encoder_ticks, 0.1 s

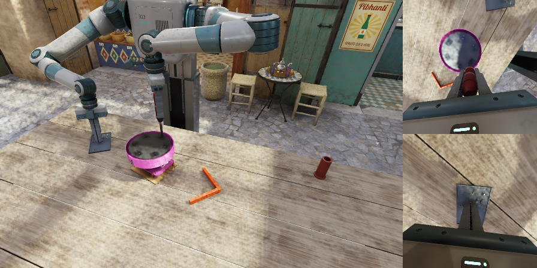R joints 52 47 -86 124 -134 76 -133, 463 -182 17, 17 11 -98, -54 84 0, 3. L joints 98 43 -101 129 -89 82 30, 465 181 249, -1 0 -100, -82 -58 1, 30. Torso joints 761. Base. Camera 1125 577 698, -76 -26 -59, -33 94 2
2637,2583,1069,3460,527,2916,531,3,3157,2542,903,3516,1036,2982,2391,30,761,0,0,2048

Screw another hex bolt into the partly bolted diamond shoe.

2640,2583,1071,3465,531,2923,539,5,3156,2542,902,3516,1034,2980,2391,20,761,0,0,2048
